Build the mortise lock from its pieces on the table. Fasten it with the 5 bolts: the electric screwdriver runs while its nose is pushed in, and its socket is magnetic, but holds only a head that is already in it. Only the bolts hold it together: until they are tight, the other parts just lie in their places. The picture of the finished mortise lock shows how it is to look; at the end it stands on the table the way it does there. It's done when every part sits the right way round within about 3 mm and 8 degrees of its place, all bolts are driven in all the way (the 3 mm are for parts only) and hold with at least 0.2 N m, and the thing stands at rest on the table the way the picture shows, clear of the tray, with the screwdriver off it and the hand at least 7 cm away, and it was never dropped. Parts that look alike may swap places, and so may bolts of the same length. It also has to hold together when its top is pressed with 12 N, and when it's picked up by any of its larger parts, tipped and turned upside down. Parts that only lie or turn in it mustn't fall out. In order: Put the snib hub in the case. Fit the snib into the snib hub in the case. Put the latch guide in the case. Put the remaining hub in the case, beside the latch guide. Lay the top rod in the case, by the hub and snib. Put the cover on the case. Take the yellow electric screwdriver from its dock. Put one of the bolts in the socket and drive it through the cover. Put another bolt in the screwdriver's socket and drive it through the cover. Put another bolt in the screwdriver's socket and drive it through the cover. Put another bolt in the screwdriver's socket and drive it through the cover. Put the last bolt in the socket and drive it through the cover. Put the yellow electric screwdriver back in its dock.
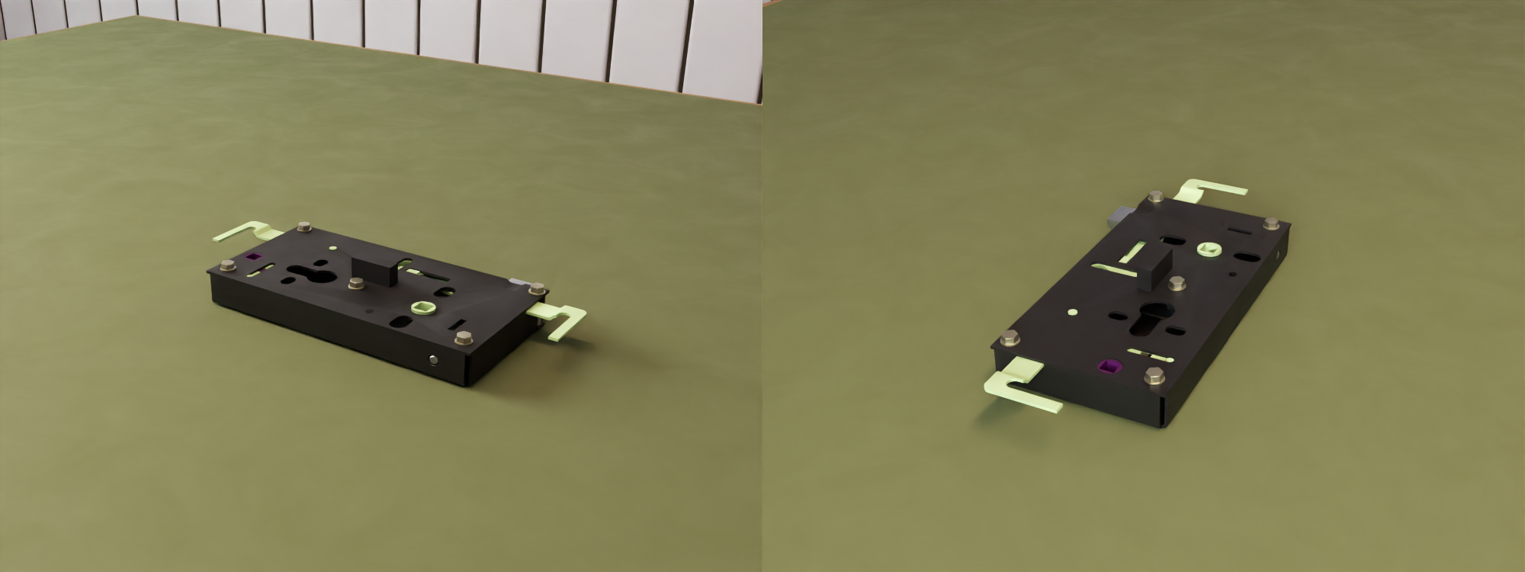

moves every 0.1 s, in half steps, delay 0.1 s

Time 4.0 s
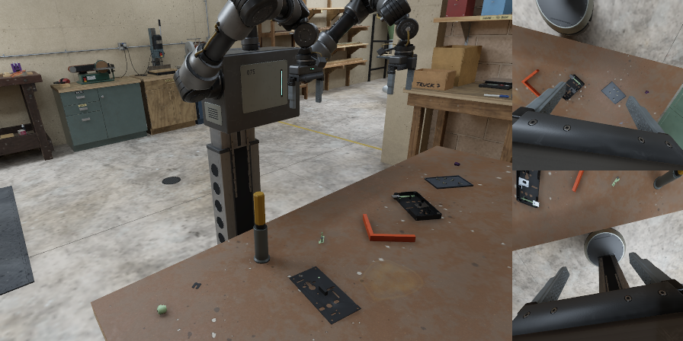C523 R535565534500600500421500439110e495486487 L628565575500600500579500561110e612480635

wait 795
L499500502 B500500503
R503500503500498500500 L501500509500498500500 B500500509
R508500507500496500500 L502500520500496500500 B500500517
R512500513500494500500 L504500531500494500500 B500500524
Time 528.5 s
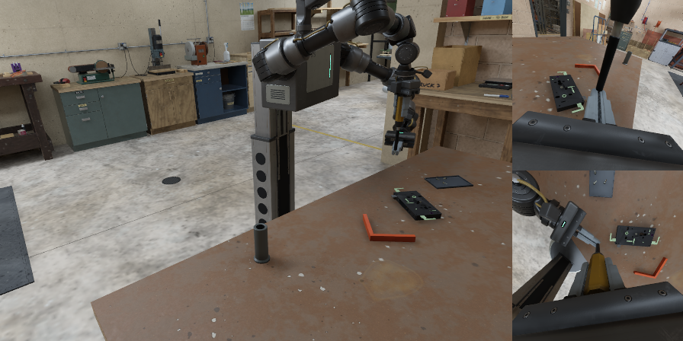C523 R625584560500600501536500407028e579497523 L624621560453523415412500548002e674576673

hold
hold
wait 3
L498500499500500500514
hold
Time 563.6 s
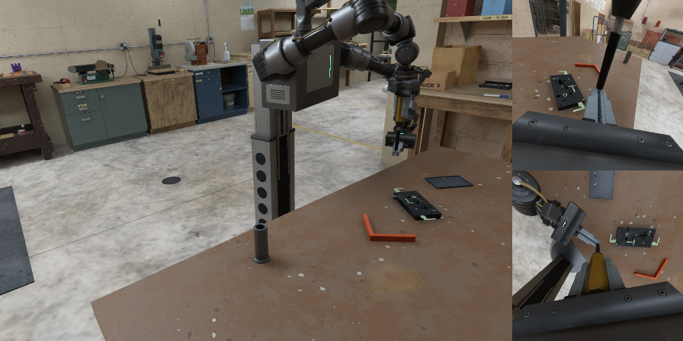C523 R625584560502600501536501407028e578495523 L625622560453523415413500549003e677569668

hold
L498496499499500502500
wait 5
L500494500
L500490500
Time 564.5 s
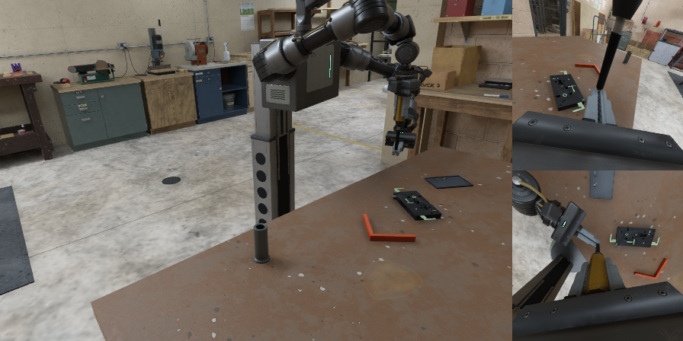C523 R625584560501600501536501407028e578495523 L625622560453523415413500549003e677569668

L500488500
hold
L500492500
hold
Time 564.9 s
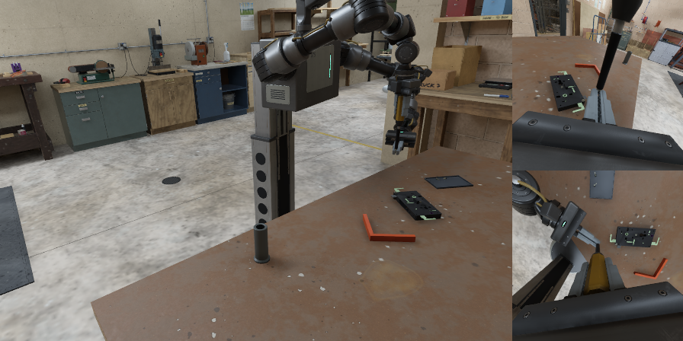C523 R625583560501600501536501407028e578495523 L625621560453524415413499549002e677568668

hold
hold
L499500502
L499502502
L500504500
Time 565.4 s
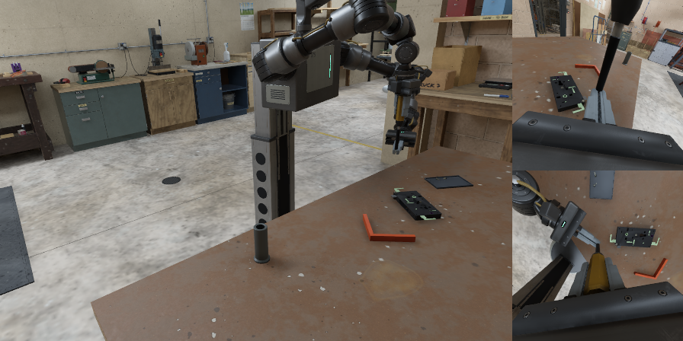C523 R625584560502600501536501407028e578495523 L625621560453523415413500549002e677568668

L498504499
hold
hold
hold
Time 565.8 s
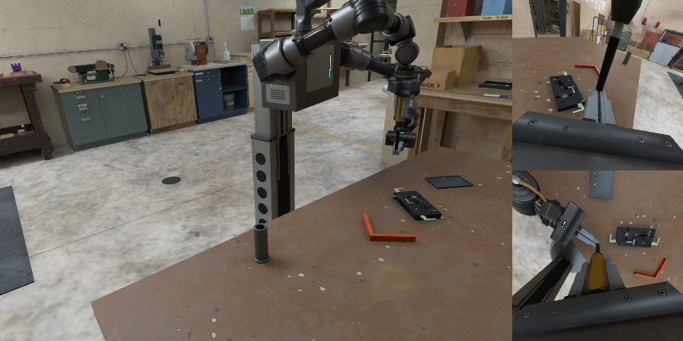C523 R625584560501600501536501407028e578495523 L625621560453523415413500549002e677569668

hold
hold
hold
hold
hold
hold
hold
L500500500
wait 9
L500500500500500500514
hold
hold
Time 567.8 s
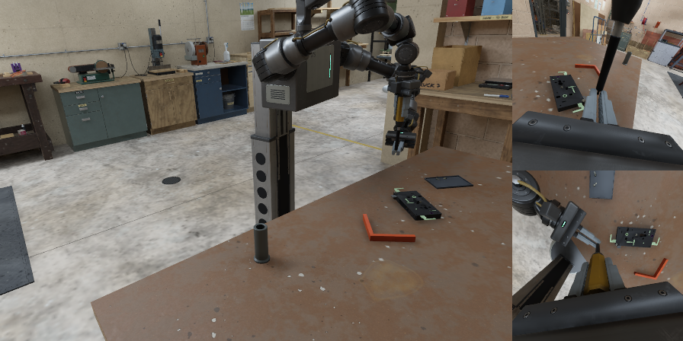C523 R625584560502600501536501407028e578495523 L625621560452523415413499549016e677569668

hold
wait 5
L501500504
L504500508
L505500515
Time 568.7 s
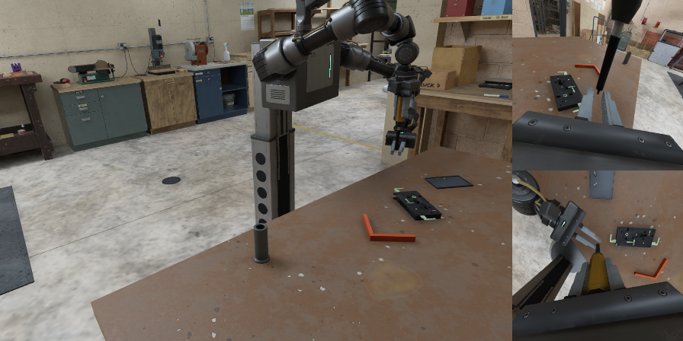C523 R625584560502600501536501407028e578495523 L625621561453523415413499549016e677569669

L510500520
L517496536
L528490552
R499500497 L529488549502498501500e507472547
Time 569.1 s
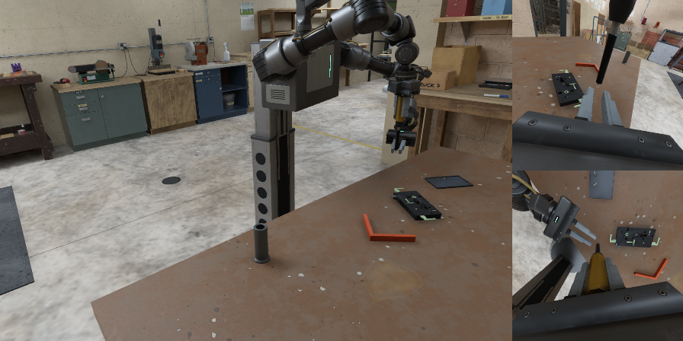C523 R625584560502600501536501407028e578496523 L629621568453523415413499549016e677567676

R501502492 L518494528506498506496
R506508470 L511502504519494517500
R514518441 L514510496535488534500
R519526418 L521512495549480547500
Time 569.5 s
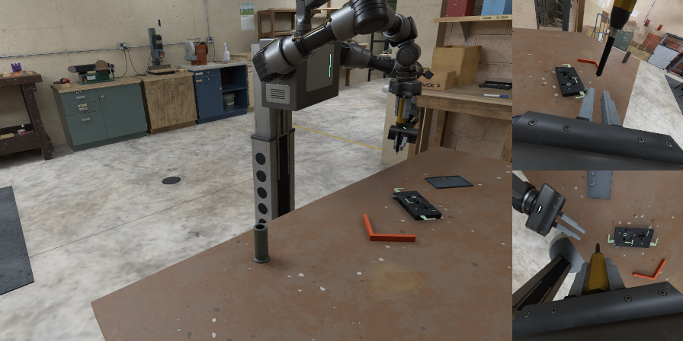C523 R627586555501600501536501407028e577497520 L632621571453528416412483543012e678563679

R522532404 L527516497556472556500
R524532398e489522473 L529516497558468557500e508474490
R524534398 L526516499555468554500
R526534392 L524512498554466551500
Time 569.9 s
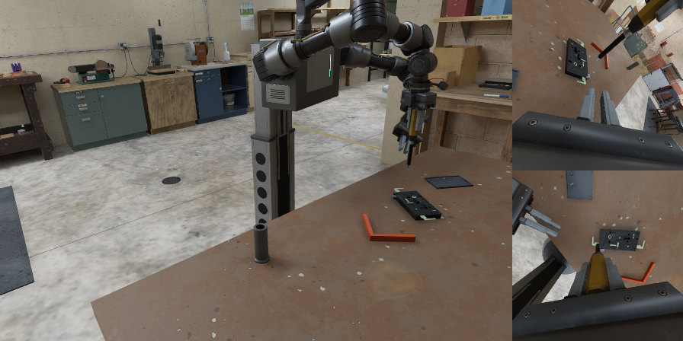C523 R632593535501600502536501407028e575502514 L638624570457542421422439510012e680559677

R529538383 L524514498557460554500
R530536381 L527516497559454555500
R526534390 L529516497560450553500e507476475
R523532406 L530516500560446553500
